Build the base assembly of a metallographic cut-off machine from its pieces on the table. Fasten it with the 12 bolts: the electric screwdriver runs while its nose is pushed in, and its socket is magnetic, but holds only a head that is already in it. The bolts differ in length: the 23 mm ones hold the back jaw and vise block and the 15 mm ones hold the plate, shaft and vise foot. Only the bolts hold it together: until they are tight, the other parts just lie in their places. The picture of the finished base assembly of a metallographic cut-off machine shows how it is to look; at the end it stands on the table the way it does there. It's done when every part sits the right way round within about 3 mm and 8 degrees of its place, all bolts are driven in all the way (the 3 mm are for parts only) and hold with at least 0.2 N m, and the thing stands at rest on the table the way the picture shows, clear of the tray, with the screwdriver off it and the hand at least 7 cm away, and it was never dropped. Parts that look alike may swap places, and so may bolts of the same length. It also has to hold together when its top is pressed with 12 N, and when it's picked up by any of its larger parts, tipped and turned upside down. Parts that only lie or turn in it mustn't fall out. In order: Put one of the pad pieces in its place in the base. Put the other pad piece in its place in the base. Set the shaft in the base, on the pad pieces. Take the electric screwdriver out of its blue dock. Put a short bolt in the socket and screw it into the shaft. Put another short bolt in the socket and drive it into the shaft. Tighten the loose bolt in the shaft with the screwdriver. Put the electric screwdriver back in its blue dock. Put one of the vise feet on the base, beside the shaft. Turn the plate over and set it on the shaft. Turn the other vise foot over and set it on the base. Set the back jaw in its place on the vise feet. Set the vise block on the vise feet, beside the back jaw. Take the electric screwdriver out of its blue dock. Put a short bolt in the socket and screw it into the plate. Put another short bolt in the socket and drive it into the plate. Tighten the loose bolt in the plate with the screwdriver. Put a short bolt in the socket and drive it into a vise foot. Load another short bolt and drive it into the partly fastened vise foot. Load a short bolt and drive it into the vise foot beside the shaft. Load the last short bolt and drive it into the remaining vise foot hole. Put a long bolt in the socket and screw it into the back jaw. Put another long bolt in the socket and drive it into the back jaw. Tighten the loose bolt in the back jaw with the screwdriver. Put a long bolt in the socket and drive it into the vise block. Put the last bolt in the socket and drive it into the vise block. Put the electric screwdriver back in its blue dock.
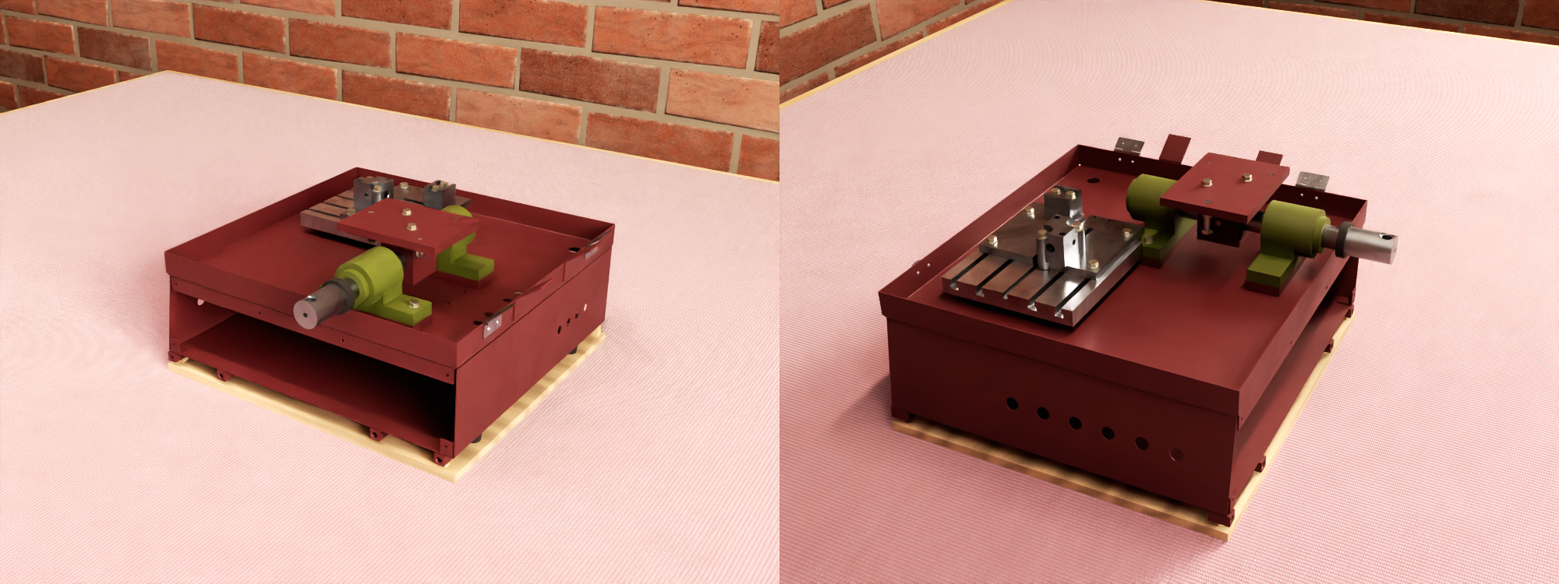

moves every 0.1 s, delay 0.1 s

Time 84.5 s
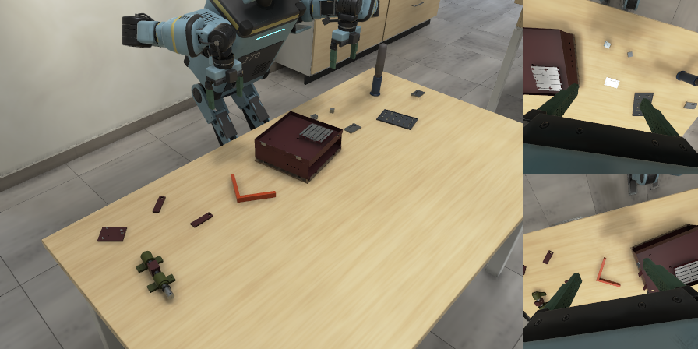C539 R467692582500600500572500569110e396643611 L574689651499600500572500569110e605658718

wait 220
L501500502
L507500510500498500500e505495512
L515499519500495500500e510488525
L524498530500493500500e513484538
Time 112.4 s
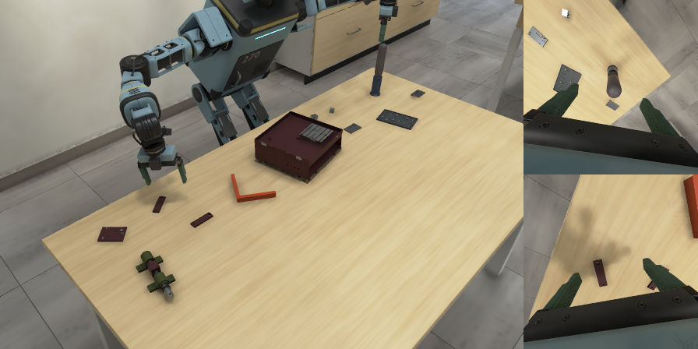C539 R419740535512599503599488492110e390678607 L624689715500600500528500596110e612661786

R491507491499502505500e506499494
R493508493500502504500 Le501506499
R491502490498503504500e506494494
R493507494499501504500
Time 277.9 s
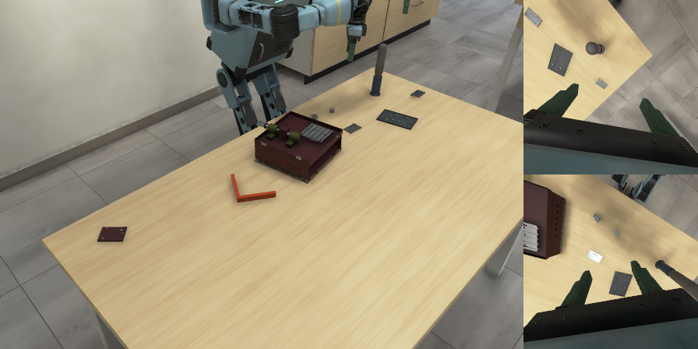C539 R583688667496600502510498599070e517642627 L649665731499600500528500596110e634643798

B495539500
B495539501
B495538501
B496537500
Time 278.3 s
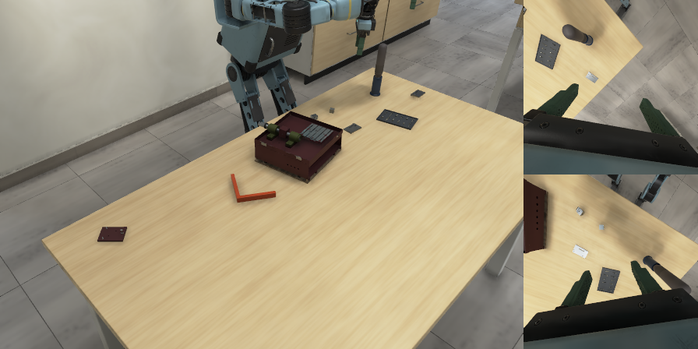C539 R594688680496600502510498599070e528642641 L660665745499600500527500596110e645643812

B496536500
B496536500
B496535500
B496533500
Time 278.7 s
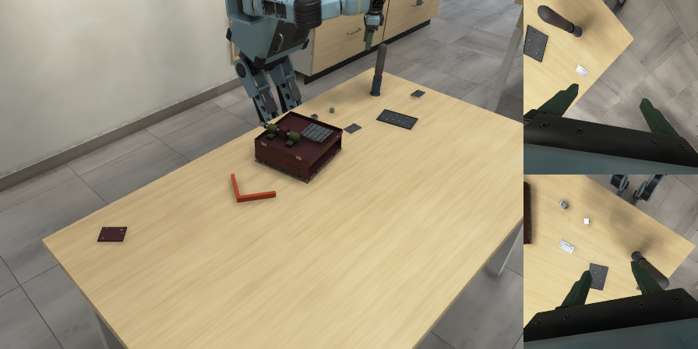C539 R604689693496600502510498599070e538642653 L670665757499600500527500596110e655643824

B496532500
B496531500
B496529500
B497527500
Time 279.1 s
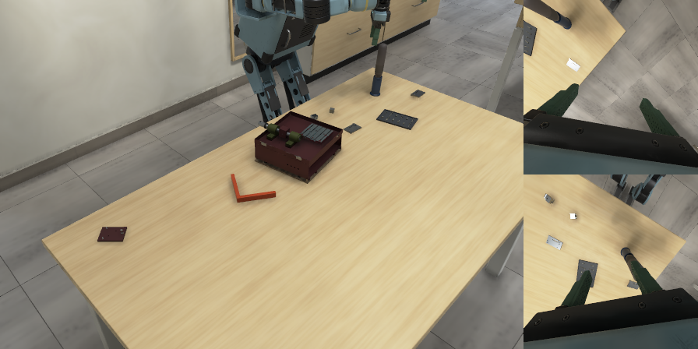C539 R613688704496600502510499599070e547642664 L678665768499600500527500596110e664643835

B497526500
B497525500
B497523501
B497521501
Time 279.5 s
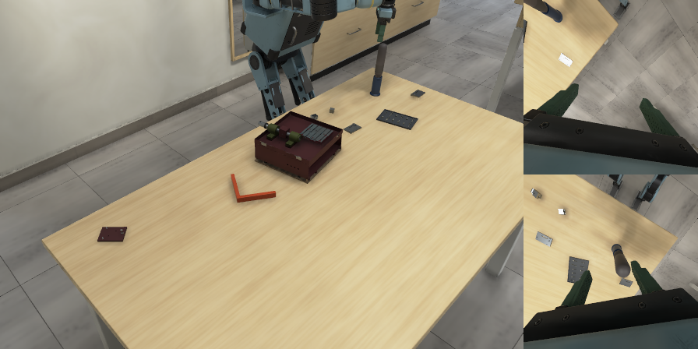C539 R620689712496600502510499599070e554642673 L685665777499600500527500596110e671643844

B498519500
B498518500
B498516500
B498514500
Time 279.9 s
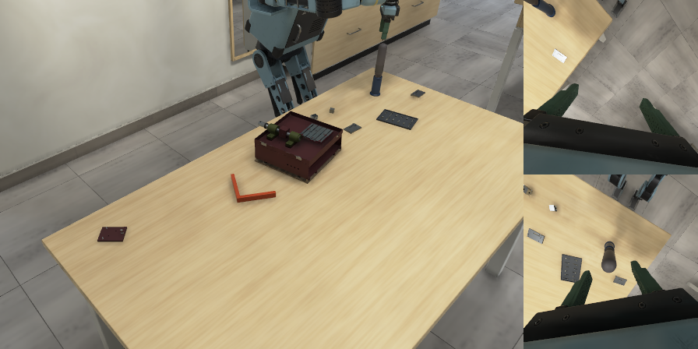C539 R626689719496600502510498599070e560642680 L691665784499600500527500596110e677643851

B499512500
B499510500
B499508500
B499506500
